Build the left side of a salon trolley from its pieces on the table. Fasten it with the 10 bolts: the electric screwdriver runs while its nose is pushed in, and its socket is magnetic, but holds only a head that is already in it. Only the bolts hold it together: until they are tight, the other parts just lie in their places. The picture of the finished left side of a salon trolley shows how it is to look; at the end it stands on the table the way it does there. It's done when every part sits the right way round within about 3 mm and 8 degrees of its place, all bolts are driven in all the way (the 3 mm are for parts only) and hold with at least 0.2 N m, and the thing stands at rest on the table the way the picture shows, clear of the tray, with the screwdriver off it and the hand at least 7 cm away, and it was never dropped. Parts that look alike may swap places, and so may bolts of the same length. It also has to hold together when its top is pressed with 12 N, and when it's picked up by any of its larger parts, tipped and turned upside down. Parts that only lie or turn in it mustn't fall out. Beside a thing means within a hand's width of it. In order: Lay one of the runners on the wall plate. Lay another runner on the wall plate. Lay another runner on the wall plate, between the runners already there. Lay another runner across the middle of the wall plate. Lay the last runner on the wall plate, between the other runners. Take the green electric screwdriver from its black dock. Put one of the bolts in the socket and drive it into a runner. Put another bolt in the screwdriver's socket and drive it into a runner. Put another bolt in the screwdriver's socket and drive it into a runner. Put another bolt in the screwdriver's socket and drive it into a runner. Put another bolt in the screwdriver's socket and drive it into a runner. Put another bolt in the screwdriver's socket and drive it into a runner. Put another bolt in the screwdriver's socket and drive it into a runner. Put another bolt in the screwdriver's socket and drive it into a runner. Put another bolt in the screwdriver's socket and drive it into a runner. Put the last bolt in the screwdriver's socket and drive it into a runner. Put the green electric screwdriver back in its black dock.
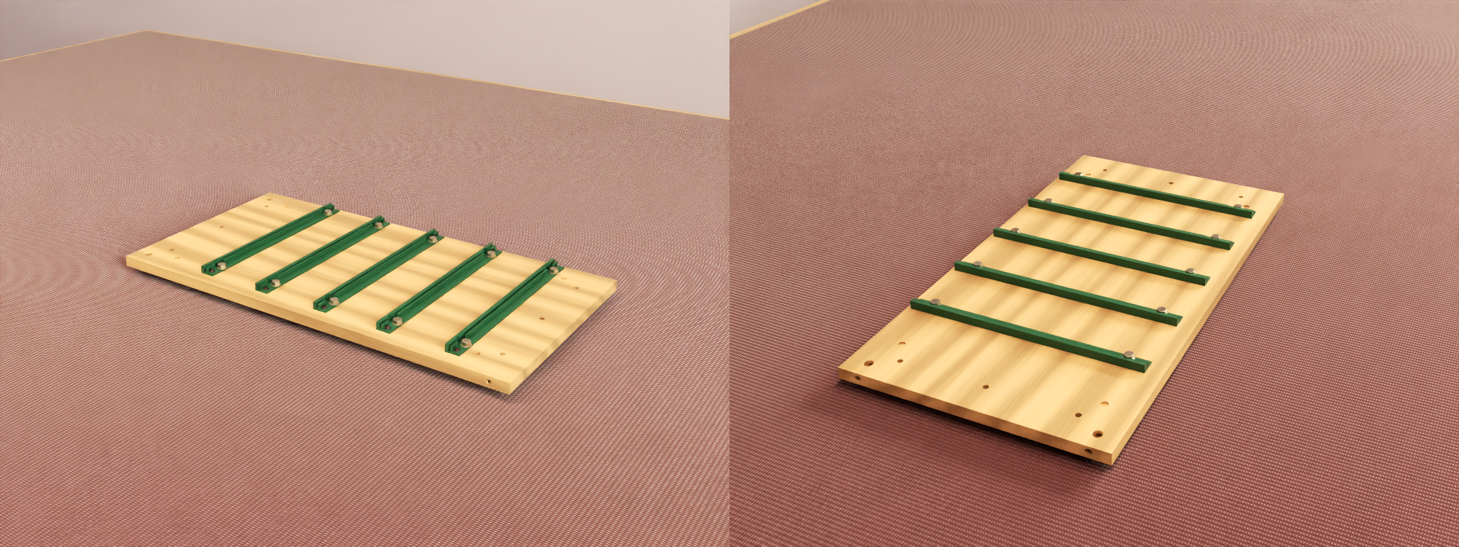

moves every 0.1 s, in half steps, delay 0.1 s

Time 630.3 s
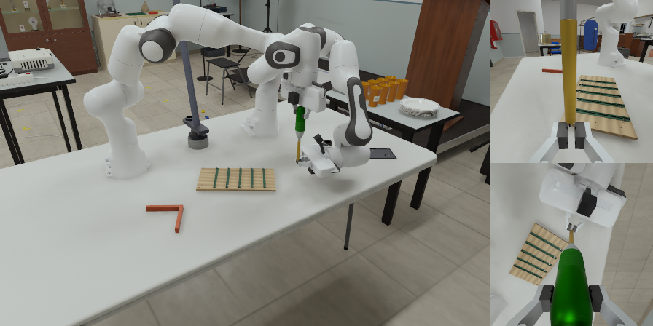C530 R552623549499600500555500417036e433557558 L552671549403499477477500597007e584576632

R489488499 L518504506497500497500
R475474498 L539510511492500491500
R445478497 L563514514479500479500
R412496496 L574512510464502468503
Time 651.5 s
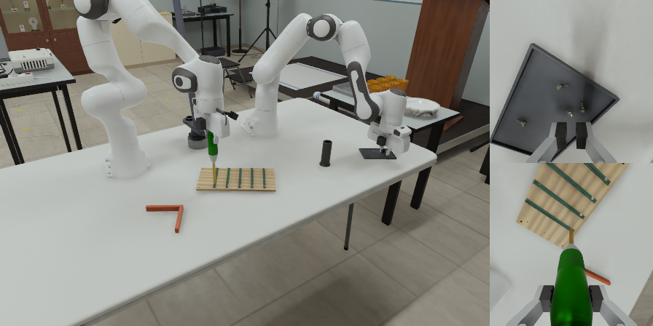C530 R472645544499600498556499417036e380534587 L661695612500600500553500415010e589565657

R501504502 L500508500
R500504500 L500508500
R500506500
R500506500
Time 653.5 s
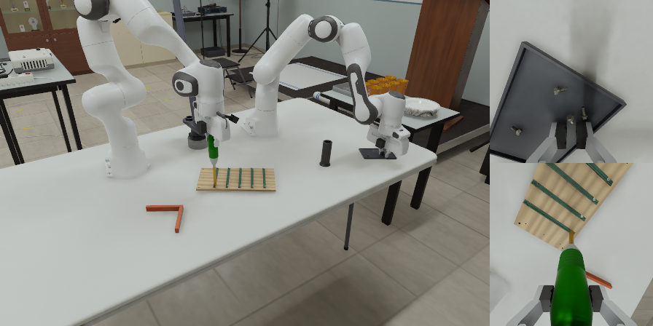C530 R472648544499600498556499417036e381533584 L661697612500600500552500415010e591566658

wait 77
R500502500
R500504500 L500502500
R498506501
R498508501 L500502500500500500497
L500500500
R498506501
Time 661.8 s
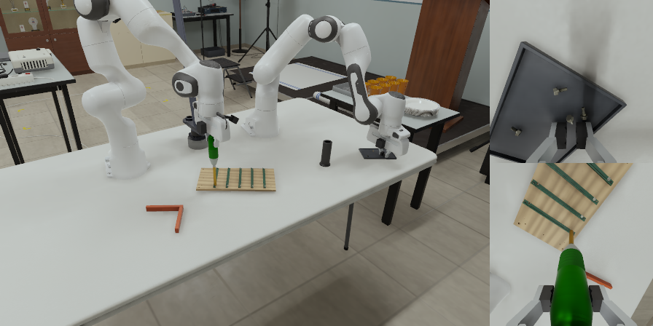C530 R472649544499600498556499417036e381533584 L661698612500600500552500415010e591566658

R497506500
L500500500500500500497
hold
hold
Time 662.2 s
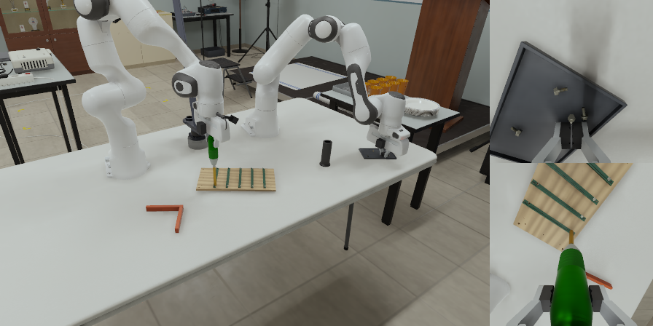C530 R472649544499600498556499417036e381533584 L661698612500600500552500415002e591566658

hold
R500506500
L500500500500500500508
R498506501
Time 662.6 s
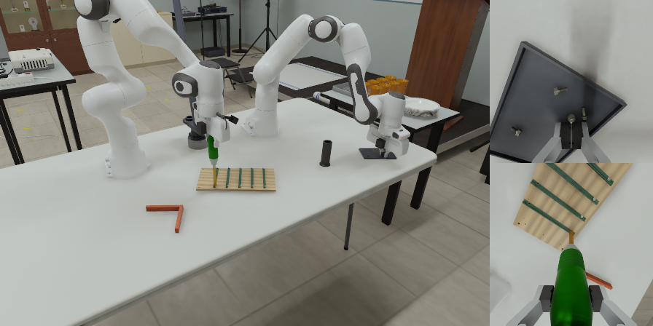C530 R472649544499600498556499417036e382533584 L661698612500600500552500415002e591566658

hold
R498506501
L500500500500500500508
hold
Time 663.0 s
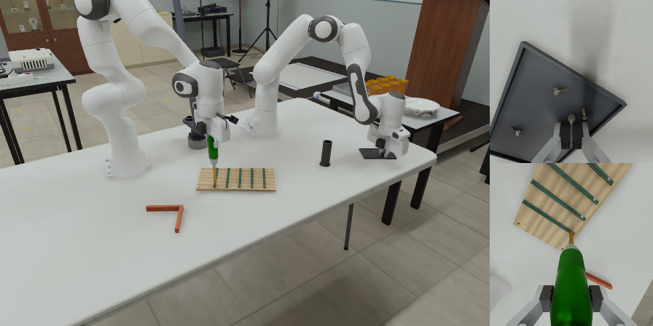C530 R472649544499600498556499417036e382533584 L661698612500600500552500415002e591566658

hold
hold
hold
R500506500
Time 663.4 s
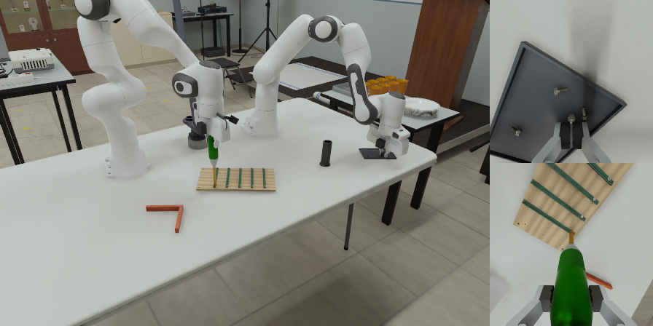C530 R472649544499600498556499417036e382533584 L661698612500600500552500415002e591566658

hold
R497506500
R497506500
hold
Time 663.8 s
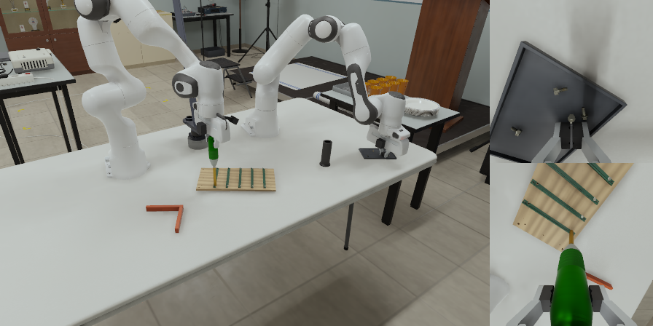C530 R472650544499600498556499417036e382533583 L661698612500600500552500415002e591566658

hold
R498506501
hold
hold
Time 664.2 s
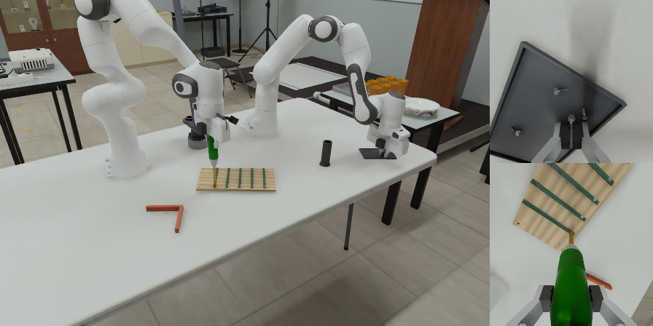C530 R472650544499600498556499417036e382533583 L661697612500600500552500415002e591566658

hold
hold
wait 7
Re501500486 Le506502516
hold
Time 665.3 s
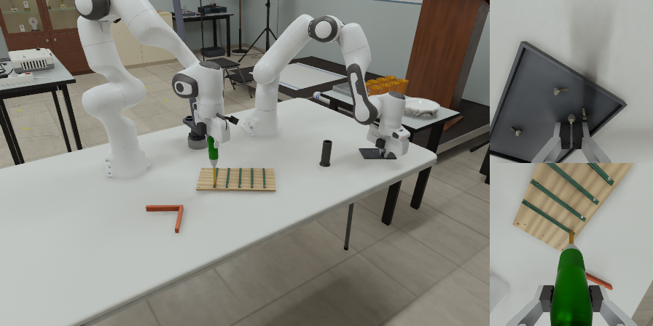C530 R472650544499600498556499417036e382533583 L661697612500600500552500415002e591566658

hold
hold
hold
hold
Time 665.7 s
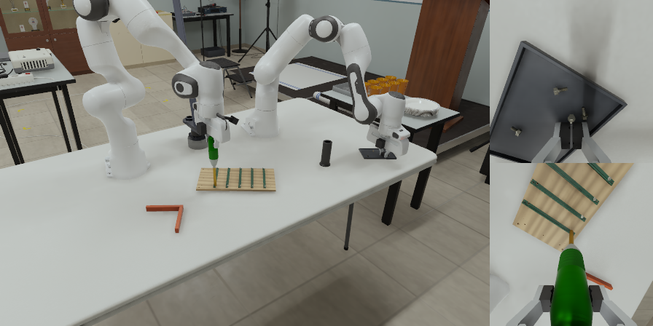C530 R472650544499600498556499417036e381533582 L661698612500600500552500415002e592567660

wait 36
L500496500
R500500500 L496478498498498501500
R504496502500500503500 L489456491498492504500
R523498512492500512500 L478446471499474514500
R544502523486500523500 L464452449498456525500
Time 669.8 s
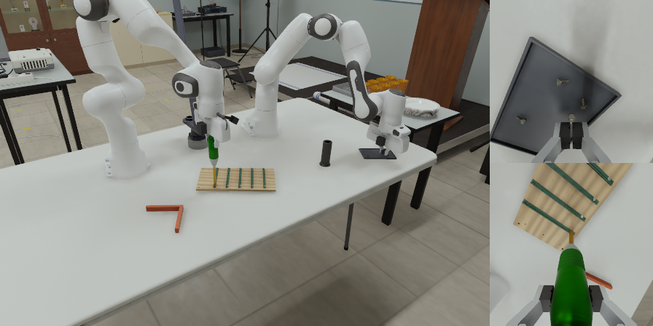C530 R472649544498600498556499417036e382533582 L660693611499600499554500416002e590564661

R552504526484500527500 L457466434499448533500
R551506525487500525500 L450478427500446534500
R548508525487498525500 L446488425503446534500
R549508526486498523500 L447488427506448534500
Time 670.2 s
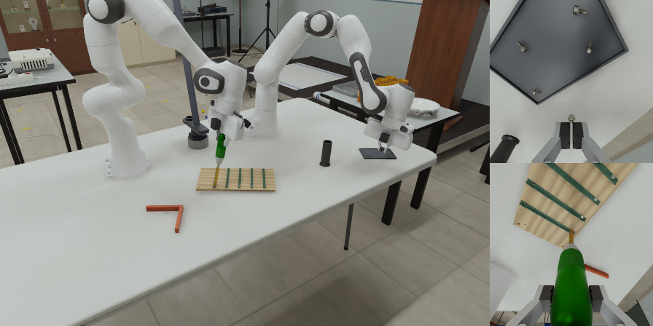C530 R481650549478597487555501416036e395535576 L652685599480598495579513440002e587562658

R546512526484500524500 L447488430510450536500
R542508524486500523500 L444490432513450536500
R531486518493498514500 L438494435516450537500
R523456509 L435490437517452535500
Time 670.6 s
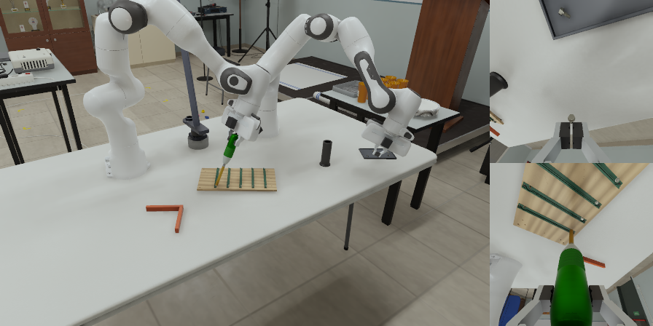C530 R491653554460589477554502416036e411540569 L640683585459591491589538475002e588565653

R537432503505500493500 L429488440520454538500
R558422500508500488500 L428486444523454539500
R582424497510502484500 L426490448526458539500
R592436497510502481500 L426492451526460539500
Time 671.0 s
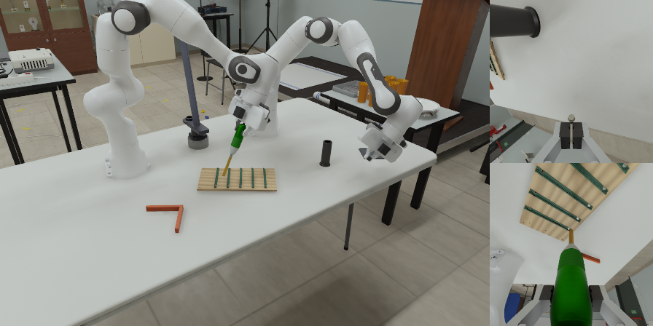C530 R499641555463590478555503417036e411540570 L626681572440579486578561514002e589568648

R596446491511500480500 L424492455530462540500
R597446487510500478500 L421488457533462541500
R600448490511500480500 L418486460533466541500
R601448495511500480500 L417486466535468541500
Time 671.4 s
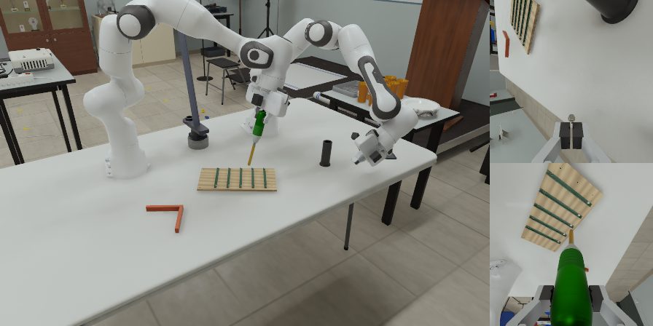C530 R519628553476596486555502417036e416543567 L609678562425563482549573548002e588571644

R601448492511500480500 L417486468537472542500
R600450487509500479500 L416484470538474541500
R592458487510500481500 L415484473539478543500
R579470490507500483500 L414482477541480544500
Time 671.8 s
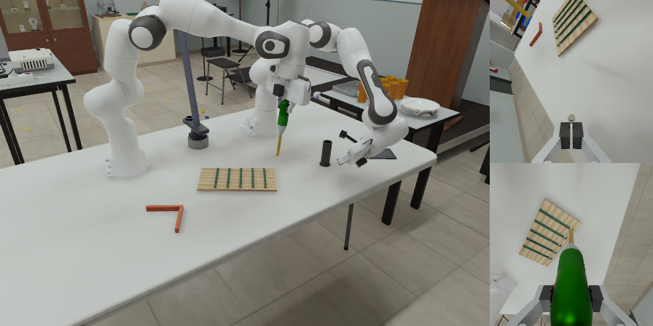C530 R537619552488599493555501417036e426551562 L594676556414547479519567572002e587572641

R553496491505500488500 L415484484542482543500
R530518495 L414486490542484543500
R513518497 L413488494542490543500
R506506500502500499500 L416490498542492543500
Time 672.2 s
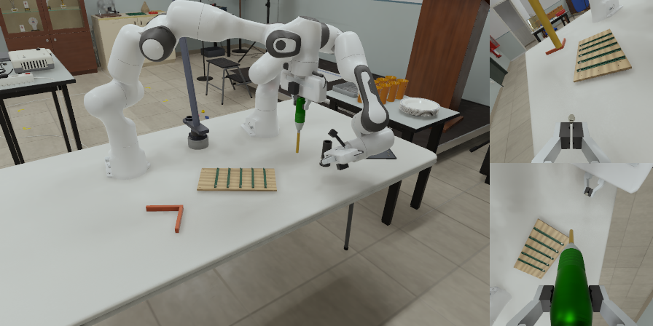C530 R551615549498600498555499417036e433557560 L576672552406526477490542590002e586573638

L425492499538494538500
L435496498533496532500
L447496493520500520500
L457498490508502509500
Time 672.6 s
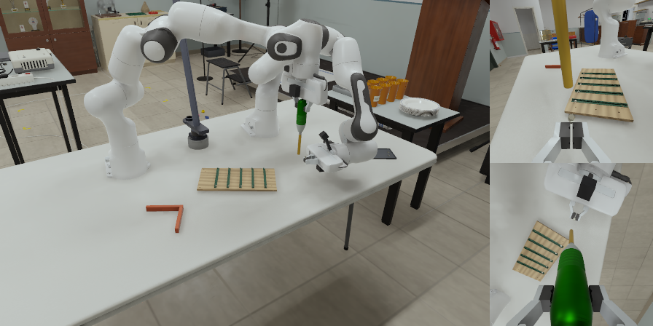C530 R552617549499600499555500417036e434558560 L558670551403503476476505597002e586575635

L477498491503500503500
L492500497
hold
hold
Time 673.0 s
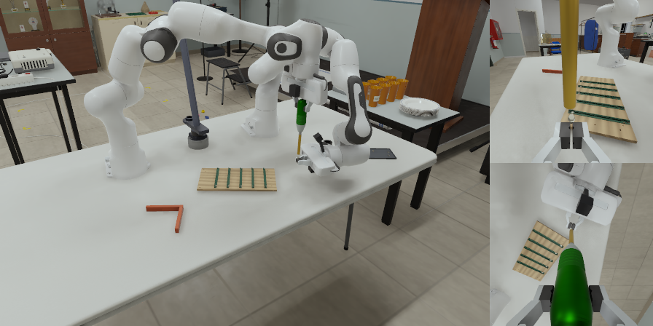C530 R552617549498600499555500417036e434558560 L552670550403500476476500597002e585576634

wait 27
R501504502
R503510503
R503514503
R501510502
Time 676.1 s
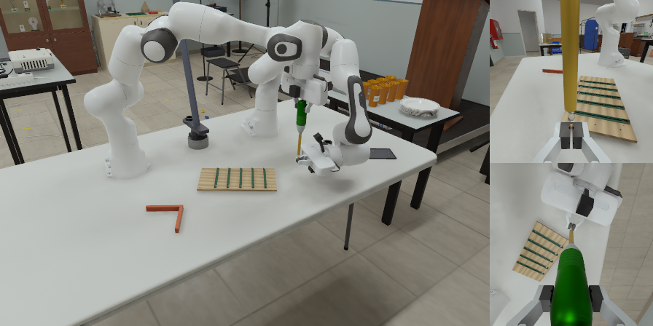C530 R552618550498600499555500417036e434558560 L552670550403500476476500597002e585575634

R500506500
R500506500
R500506500
R500510500
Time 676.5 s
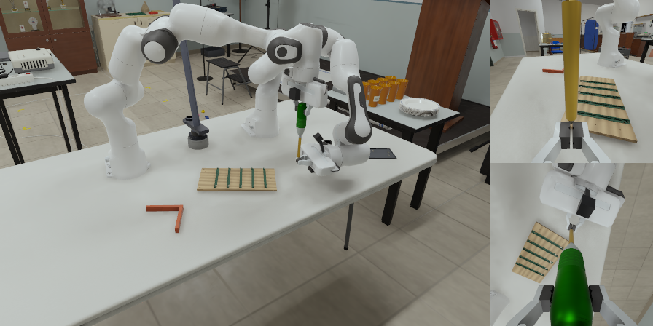C530 R553620550498600499555500417036e434558559 L552670550403500476476500597002e585575634

R500520500
R499526498 L500496500500500500508
R497518500
R497508500
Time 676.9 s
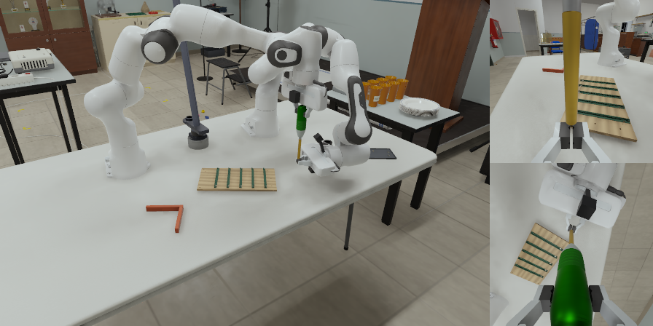C530 R553623550499600499555500417036e434558559 L552670550403500476476500597003e585576634

R500498500 L499494498
R500490500498500501500
R499490498
R496494498
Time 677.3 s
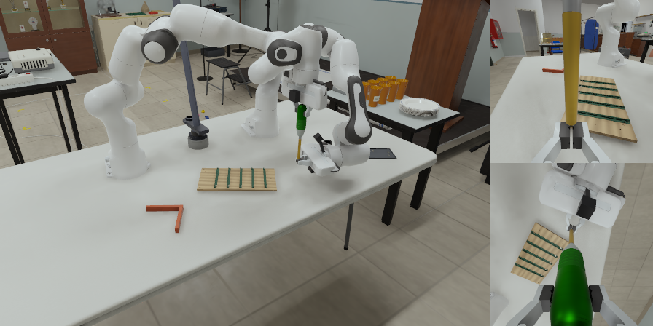C530 R553621550498600498555500417036e434558559 L552670550403500476476500597003e585575634

hold
R497500500
R497506500
R497512500
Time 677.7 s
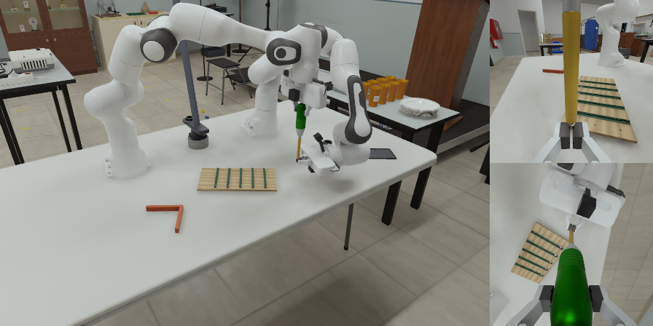C530 R552621550499600498555499417036e434558559 L552670550403500476476500597002e585575634

R499516498
R499520498
hold
hold
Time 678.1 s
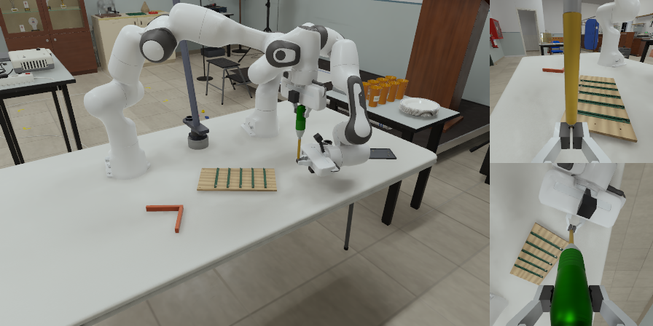C530 R552622550499600499555499417036e433557559 L552670550403500476476500597002e585576634

R499500498
R499494498
R499496498
hold
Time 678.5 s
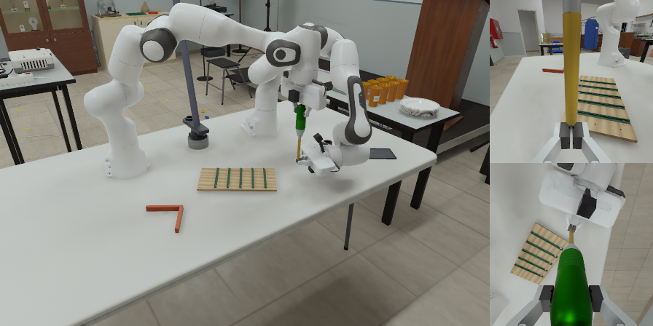C530 R552621550499600499555499417036e433557559 L552670550403500476476500597002e585575634

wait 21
R499500498
R499494498
R500488500
R500484500
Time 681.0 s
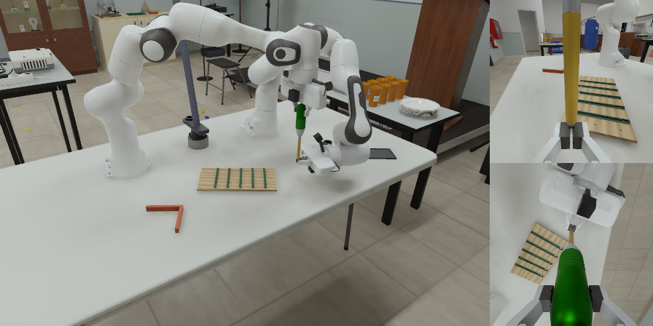C530 R552621549499600499555499417036e433557559 L552670550403500476476500597002e585575634

R501482502
R500484500
R500488500
hold
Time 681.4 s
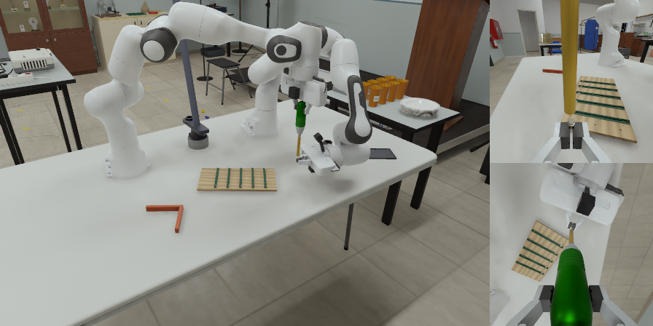C530 R552618549498600498555499417036e434557560 L552670550403500476476500597002e585575634

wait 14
L500500500500500500507
hold
hold
hold
hold
hold
hold
hold
hold
hold
hold
hold
hold
hold
L500500500500500500509
hold
hold
hold
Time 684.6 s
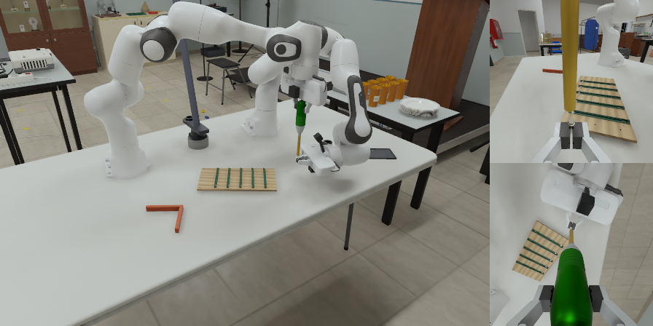C530 R552618549498600498555499417036e433557560 L552670550403500476476500597002e585575634

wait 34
R501500502
R503508503
R504514505
R503512503
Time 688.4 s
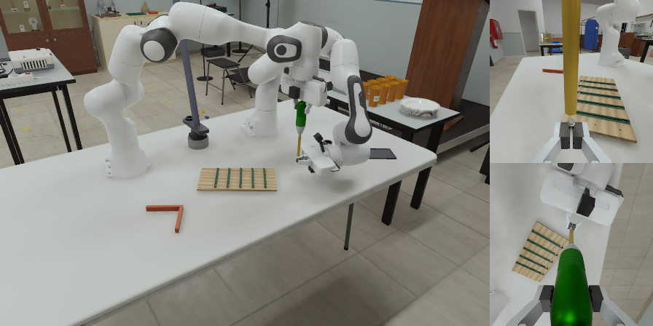C530 R552619550498600498555499417036e434558560 L552670550403500476476500597003e585575634

hold
R501498502
R500500500
R500506500
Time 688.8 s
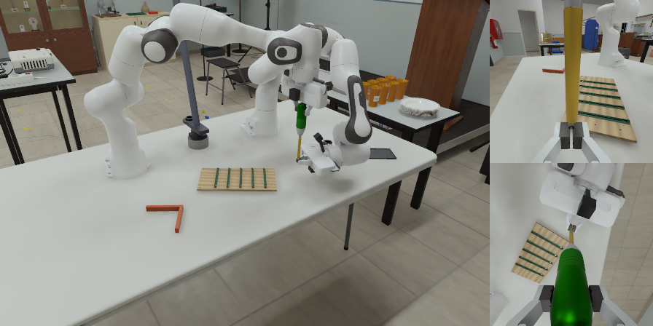C530 R553621550498600498555499417036e434558560 L552670550403500476476500597003e585575634

R500512500
R500516500
R498520501
hold
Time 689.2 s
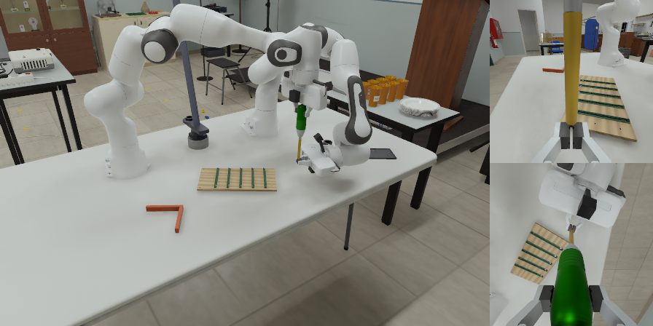C530 R553622550499600498555499417036e434558559 L552670550403500476476500597003e585576634

R497510500
R500500500
R500494500
R500496500
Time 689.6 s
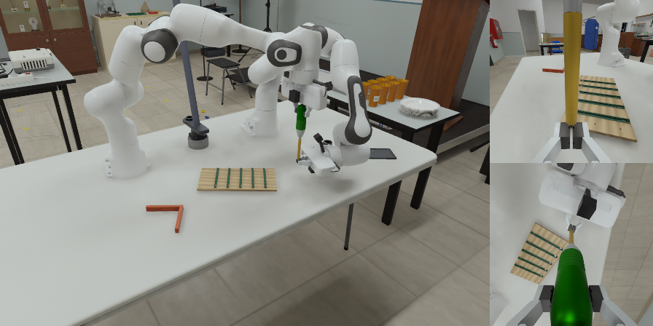C530 R552622550498600498555499417036e434558559 L552670550403500476476500597003e585576634

R500502500
hold
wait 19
R500500500
R500494500
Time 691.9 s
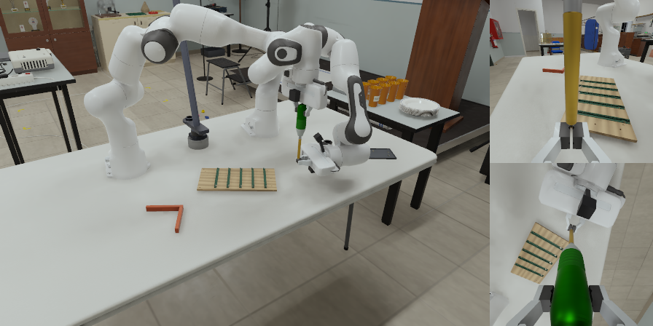C530 R553621550498600498555499417036e434558560 L552670550403500476476500597003e585575634

R500490500
R500484500
R501480502
R501482502
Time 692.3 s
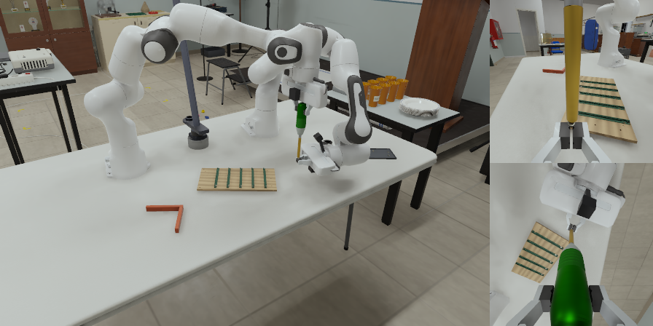C530 R552620550498600498555499417036e434558560 L552669550403500476476500597003e585575634

R500488500
hold
hold
hold
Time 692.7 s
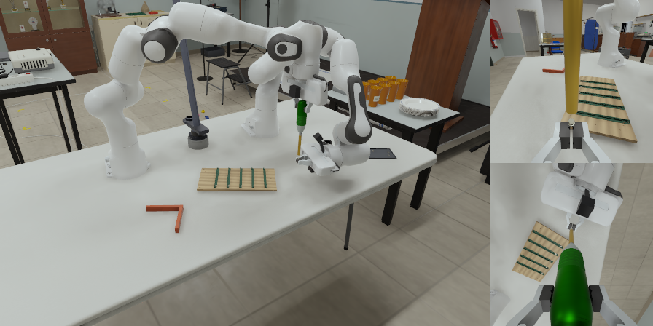C530 R552618550498600498555499417036e434558560 L552670550403500476476500597003e585575634

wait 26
R500506500
R500516500
R500516500
hold
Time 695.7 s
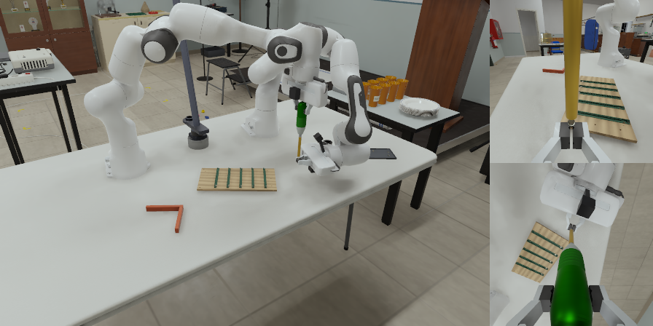C530 R553619550498600498555499417036e434558560 L552670550403500476476500597003e585575634

R500498500
R500500500
R500506500
R500510500
R498514501
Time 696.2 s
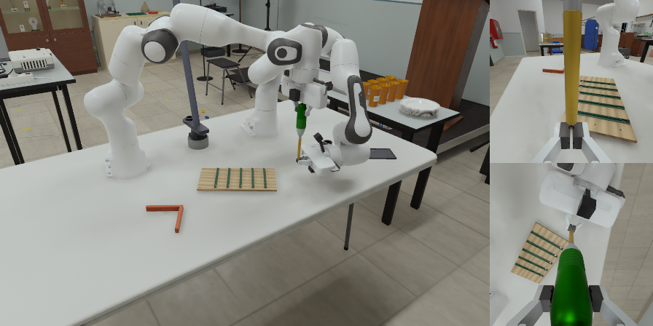C530 R553621550498600498555499417036e434558560 L552670550403500476476500597003e585575634

R498518501
R497516500
hold
R500504500
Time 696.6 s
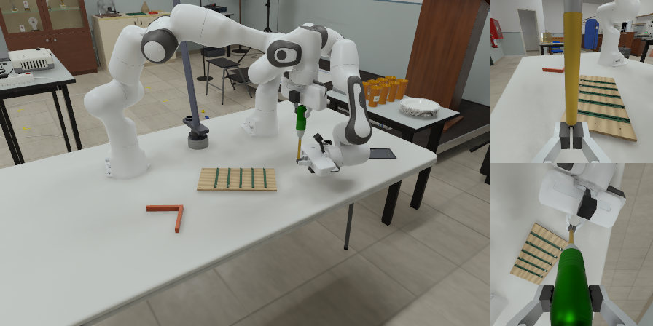C530 R552623550499600498555499417036e434558559 L552670550403500476476500597003e585576634

R500494500
R500496500
R500500500
hold
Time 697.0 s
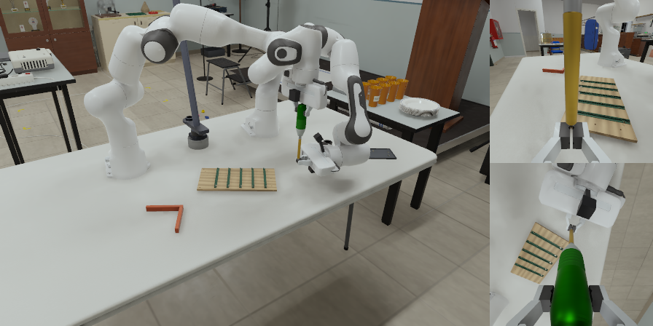C530 R552621550499600498555499417036e434558560 L552670550403500476476500597003e585575634

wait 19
R500498500
R500492500
R500488500
R500482500
